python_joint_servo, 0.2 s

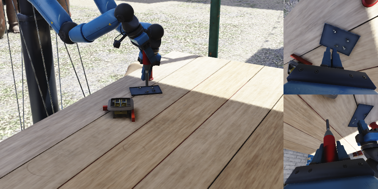R joints 3 42 76 27 -102 -52, 703 -149 240, 25 42 -87, -85 53 1, 38. L joints -19 39 57 10 -103 -20, 582 -1 81, -19 -12 -97, 63 74 -22, 8. Torso joints 660. Base. Camera 1514 -1475 740, -50 77 -39, 84 54 -2
right.servo_j([0.049, 0.730, 1.329, 0.464, -1.774, -0.904])
right.gripper.move(0.038)
left.servo_j([-0.335, 0.676, 0.992, 0.183, -1.801, -0.346])
left.gripper.move(0.008)
torso.move(0.660)
base.move(0.000, 0.000, 0.000)

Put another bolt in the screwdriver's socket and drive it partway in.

right.servo_j([0.048, 0.729, 1.336, 0.462, -1.778, -0.900])
right.gripper.move(0.028)
left.servo_j([-0.332, 0.648, 1.033, 0.162, -1.797, -0.605])
left.gripper.move(0.009)
